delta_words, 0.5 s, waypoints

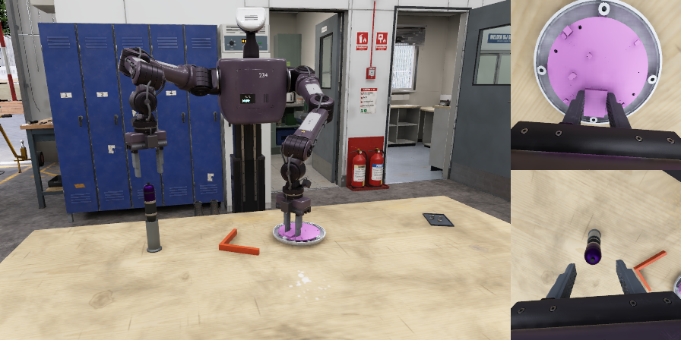R -328 254 1040, 0 100 0, 75 0 66, 60. L 117 481 1097, 0 100 0, 72 0 -69, 32. Base. Camera 1273, 0 24 97, 100 2 0

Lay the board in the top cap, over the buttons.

R left 2 down 6 near 2 L right 0 tipaway 0 open 10 B500500500
